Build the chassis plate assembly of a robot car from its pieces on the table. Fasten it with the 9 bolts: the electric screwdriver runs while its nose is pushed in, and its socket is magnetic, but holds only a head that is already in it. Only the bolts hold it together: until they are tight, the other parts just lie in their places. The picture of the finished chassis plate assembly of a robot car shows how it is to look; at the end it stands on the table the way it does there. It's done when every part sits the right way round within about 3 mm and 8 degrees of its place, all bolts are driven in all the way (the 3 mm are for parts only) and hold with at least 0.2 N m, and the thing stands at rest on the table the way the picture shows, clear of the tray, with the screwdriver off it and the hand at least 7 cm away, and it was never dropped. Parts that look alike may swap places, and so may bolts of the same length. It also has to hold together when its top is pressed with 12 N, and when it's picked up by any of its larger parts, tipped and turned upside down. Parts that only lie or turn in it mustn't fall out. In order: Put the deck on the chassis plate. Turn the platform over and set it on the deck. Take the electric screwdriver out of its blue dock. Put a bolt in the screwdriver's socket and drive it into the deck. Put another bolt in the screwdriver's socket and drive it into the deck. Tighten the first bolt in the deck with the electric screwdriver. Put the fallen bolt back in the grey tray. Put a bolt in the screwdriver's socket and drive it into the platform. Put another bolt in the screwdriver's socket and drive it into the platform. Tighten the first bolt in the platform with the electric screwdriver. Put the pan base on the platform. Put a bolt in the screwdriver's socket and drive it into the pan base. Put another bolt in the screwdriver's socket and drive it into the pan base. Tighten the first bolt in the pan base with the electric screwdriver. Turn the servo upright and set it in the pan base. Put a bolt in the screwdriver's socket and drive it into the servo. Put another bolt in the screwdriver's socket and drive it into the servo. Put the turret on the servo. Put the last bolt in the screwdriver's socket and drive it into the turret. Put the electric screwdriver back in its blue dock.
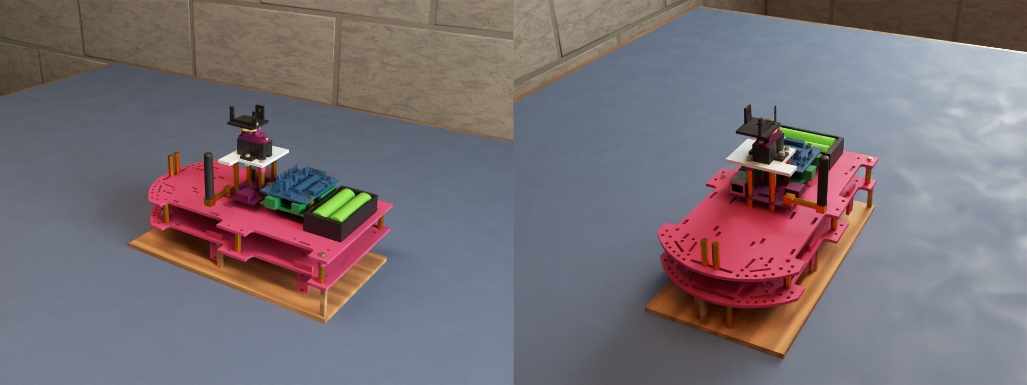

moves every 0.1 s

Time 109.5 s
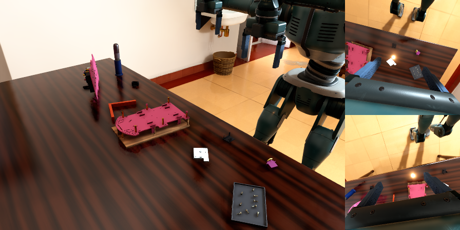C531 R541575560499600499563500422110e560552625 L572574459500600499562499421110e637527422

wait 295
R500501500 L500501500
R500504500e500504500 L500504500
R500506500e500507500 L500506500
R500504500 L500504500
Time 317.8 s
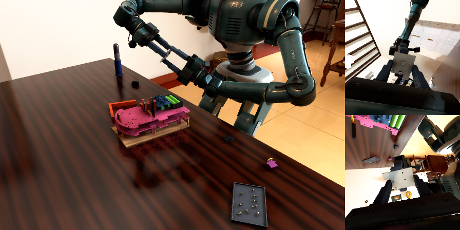C531 R498580500579553469536500593058e457552592 L497581500419451531454587517055e605593445

hold
hold
hold
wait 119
Le504508505
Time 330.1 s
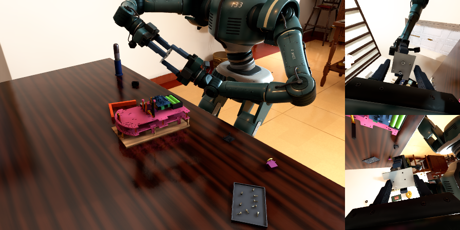C531 R498580500579553469536500593058e457552592 L497581500419451531454587517064e605593445

L499500501e508516510
Le510520513
L500500500e510519514
Le510518514
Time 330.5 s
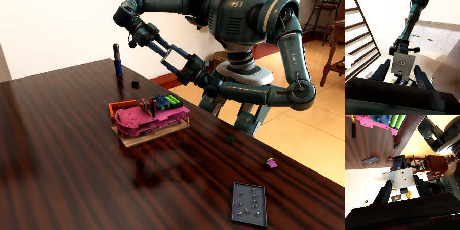C531 R498580500579553469536500593058e457552592 L497581500419451531454587517064e608600450

Le508518514
L501500500e507517514
L506503498
L511507495
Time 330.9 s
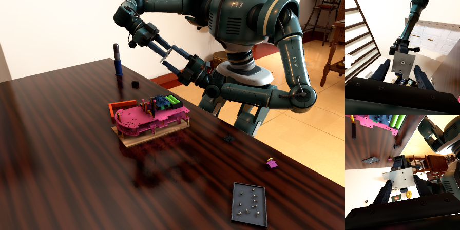C531 R498580500579553469536500593058e457552592 L498582499419451531454587517064e612606455

L516510491501501497500
L518512489503502493500
L515510486506504486500
L510507483509505479500
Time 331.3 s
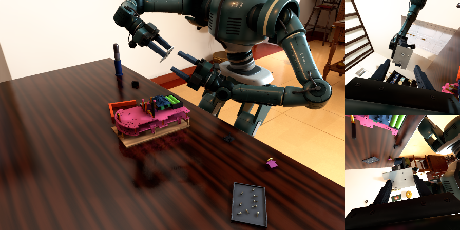C531 R498580500579553469536500593058e457552592 L505586494413462531469592525064e621600452

L507505481511504476500e525474490
L507506481512503474500
L508506482512502474500
R500501500 L508505481513501475500
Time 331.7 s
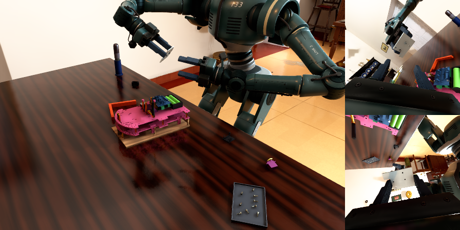C531 R498580500579553469536500593058e457552592 L508589486405492531506590542064e631588447

R497507498498497505500 L508505481513499475500
R493516497496494512500 L509505481513498475500
R490525495495491520500 L510506481513496475500
R486532494494487525500 L510505479512494475500
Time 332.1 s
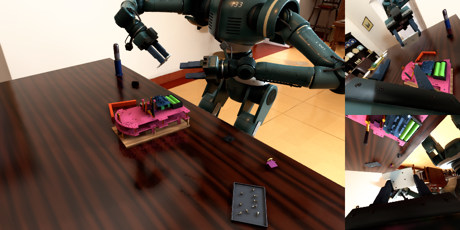C531 R495588498569567474525512596058e458551589 L512590478406521528535572560064e637583448

R483535494495484527500e505489481 L510506479512492475500
R483536494496483528500 L510506479512491476500
R482535493497482527500 L511505479512490476500e496486494
R482535494499481526500 L511504479511489476500
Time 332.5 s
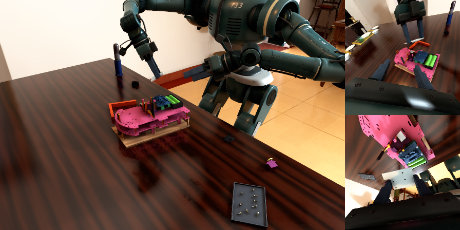C531 R488603495543589485491521597058e460547581 L517592469416550522547545576064e637578446

R482535494500480526500 L511505480510487477500
R483535494501480525500 L512505480509486477500
R484530495503481522500 L512505479508485477500
R485526496504483519500 L512504480508484478500
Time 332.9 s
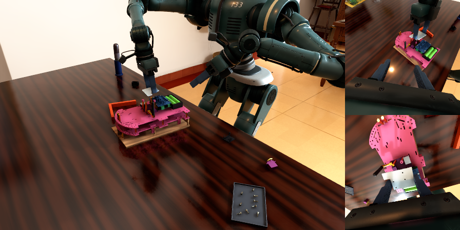C531 R481617493513599496458509590058e464546570 L522594460433573514539518590064e632576443

R488520497504487515500 L513504481507483478500
R493513498503491510500 L514504481505482478500
R497506499 L513504481504481480500
R499502500500499502500 L512503482503482481500
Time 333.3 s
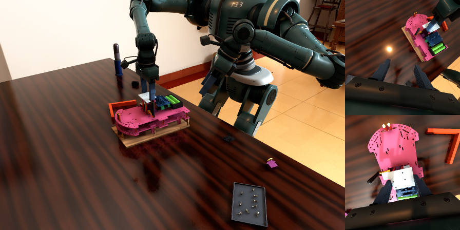C531 R478622492501600500447500585058e467546565 L528596452455589506516502599064e623575440

R500500500 L510502486502486485500
L507501490500490490500
L503501495500495495500
hold
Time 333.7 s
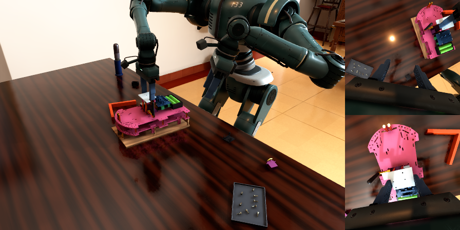C531 R478622492500600500447500585058e467546565 L530596448467594502504499600064e617574439

hold
L500500500
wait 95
R500502499
R500504499
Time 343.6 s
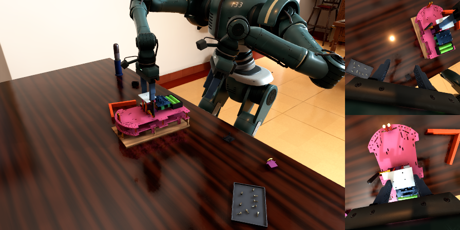C531 R478623492500600500447500585058e467546564 L530596448467594502504499600064e617574439

R500505500
R500505500
hold
R500502500
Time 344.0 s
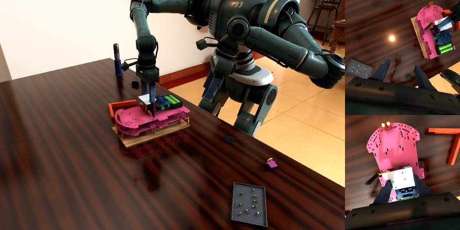C531 R478624492501600500447500585058e467547564 L530596448467594502504499600064e617574439

R500501500
R500502500
hold
R500501500
R500502500500500499500
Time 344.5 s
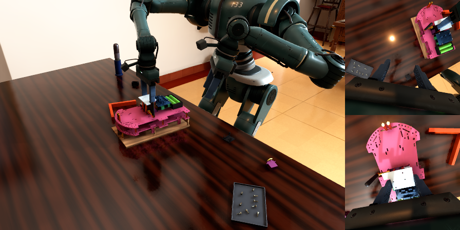C531 R478625492500600500447500585058e467547564 L530596448467594502504499600064e617574439

hold
hold
hold
R500501500
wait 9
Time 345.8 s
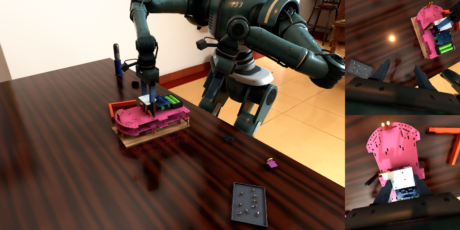C531 R478625492501600500447501585058e467547564 L530596448467594502504499600064e617574439

Re496520505
hold
hold
hold
hold
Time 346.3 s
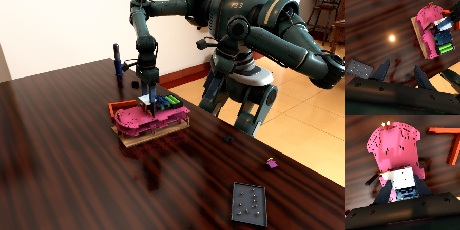C531 R478625492501600500447501585058e466552565 L530596448467594502504499600064e617575439

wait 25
R500501500500500500515
R500501500500500500509
hold
hold
hold
hold
hold
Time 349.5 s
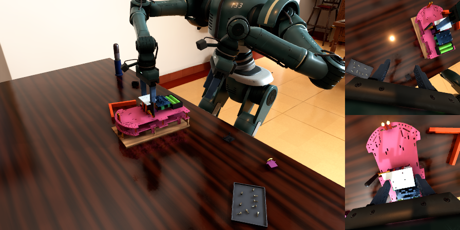C531 R478625492501600500447501585067e466552565 L530596448467594502504499600064e617575439

hold
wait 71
R500495500
R500488500
R500480502
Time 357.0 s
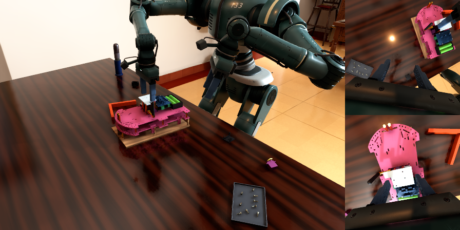C531 R478622492501600500447501585067e466551566 L530596448467594502504499600064e617575439

R499476506
R493477517500499500500
R487482532500498500483
R482485543500497500500
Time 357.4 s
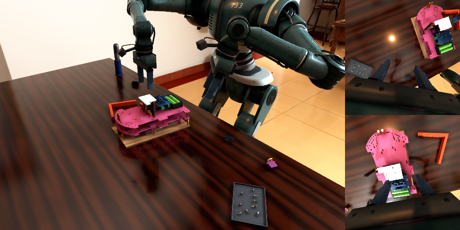C531 R474613502501600499446501584062e463546574 L530596448467594502504499600064e617575439

R481486549501496500500
R481486550501496500500
R480487551501496500500
R480489551501496499500
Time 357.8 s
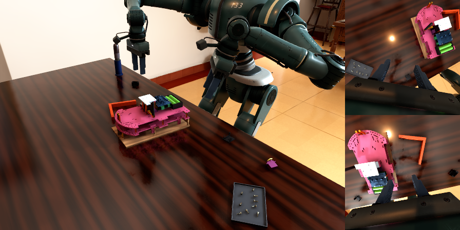C531 R466607524500600500441500581050e458543596 L530596448467594502504499600064e617575439

R480491551501496499500e500496553
R480493551500496500500
R480495552500496500500
R480497552501496500500
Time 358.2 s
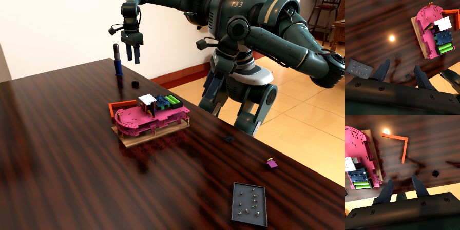C531 R457604546501600500436501577050e459543619 L530596448467594502504499600064e617574439

R480498551501496500500
R480500551501496500500
R479501551501496500500
R479501551501496500500
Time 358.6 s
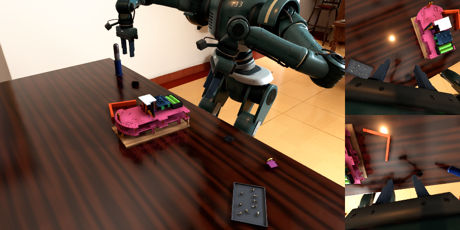C531 R449604568501600500431500573050e466547639 L530596448467594502504499600064e617574439

R479500552501496500500
R480500552500496500500
R480500552500496500500
R480501551501496500500
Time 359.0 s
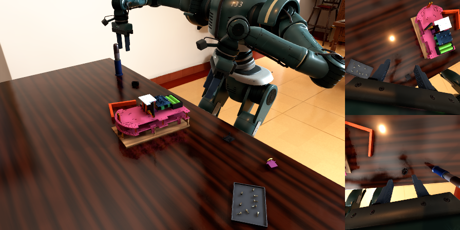C531 R440604590501600500427501568050e477552654 L530596448467594502504499600064e617574439

R480500551501496500500
R480500551501496500500
R480500551501496500500e518509516
R480499551501496501500
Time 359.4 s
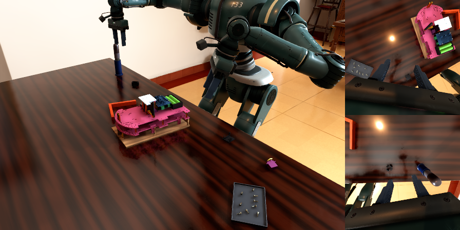C531 R431604613501600501423500564050e485555662 L530596448467594502504499600064e617574439

R480499550500496501500
R482499546500497500500
R485499539501497500500
R489500530e503504502
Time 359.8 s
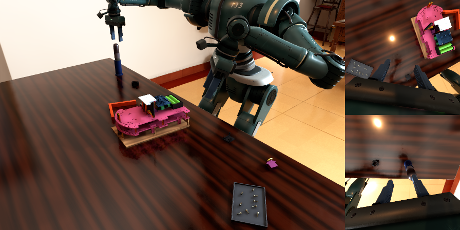C531 R424604631501600501420500560050e490556666 L530596448467594502504499600064e617575439

R492500520500498500500 Le501498500
R495500511500499500500e501502500
R498500504
hold
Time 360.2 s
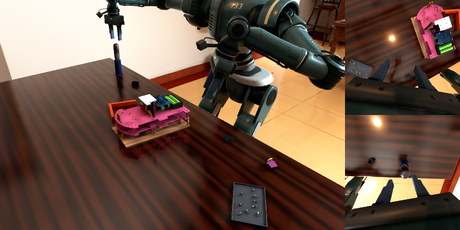C531 R422604636501600501419500559050e490557666 L530596448467594502504499600064e617575438

hold
hold
hold
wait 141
R499508502
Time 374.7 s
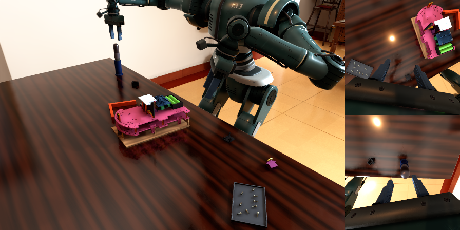C531 R422604635501600501419500559050e490557666 L530596448467594502504499600064e617575438

R496519504
R495529504
R496536502
R499538501
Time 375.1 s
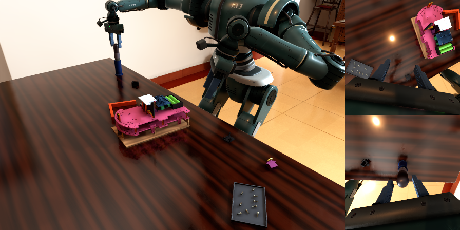C531 R421617637501600501419500559050e489557666 L530596448467594502504499600064e617575438

R500538501
R500531501
R500522501
R500511500
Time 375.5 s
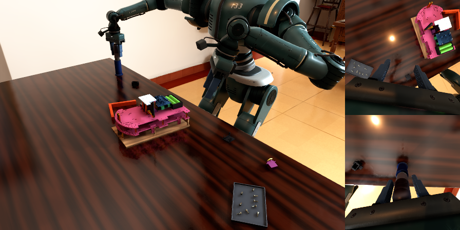C531 R421629637501600501419500559050e488557665 L530596448467594502504499600064e617575438

hold
hold
hold
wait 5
R500502500
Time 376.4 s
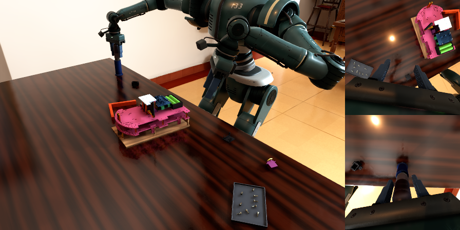C531 R421629637501600501419500559050e488557665 L530596448467594502504499600064e617575438

R500504500
R500505500
R500505500
R500504500
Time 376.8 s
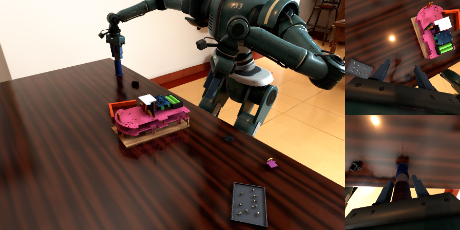C531 R421631637501600501419500559050e488557664 L530596448467594502504499600064e617575438

R500504500
R500505500 L500500500
R500500500
hold
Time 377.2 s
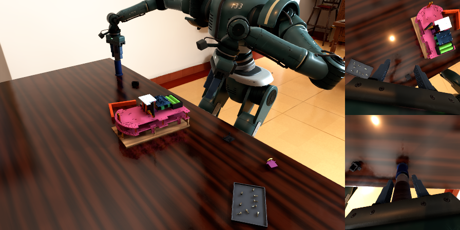C531 R421631637501600501419500559050e487557664 L530596448467594502504499600064e617575438

hold
hold
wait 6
R500500500500500500460
R500500500500500500460
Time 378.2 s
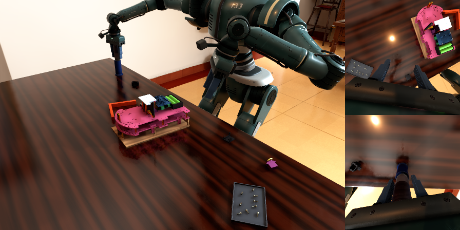C531 R421631637501600501419500559042e487557664 L530596448467594502504499600064e617575438

R500500500500500500460
R500500500500500500463
hold
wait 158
R500496500
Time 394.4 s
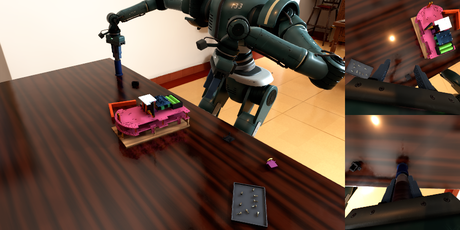C531 R421631637501600501419500559032e487557664 L530596448467594502504499600064e617575438

R500488500
R500477499
R500468499
R500461500
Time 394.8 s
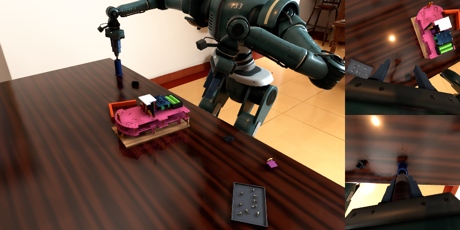C531 R421621637501600501419500559032e489557665 L530596448467594502504499600064e617575438

R500456501
R500458500
R500463499
R499472499
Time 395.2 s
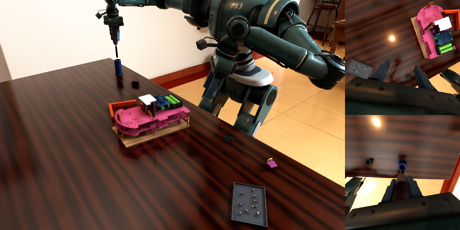C531 R421604637501600501419500559032e490556666 L530596448467594502504499600064e617575438

R500481500
R500489500
hold
hold
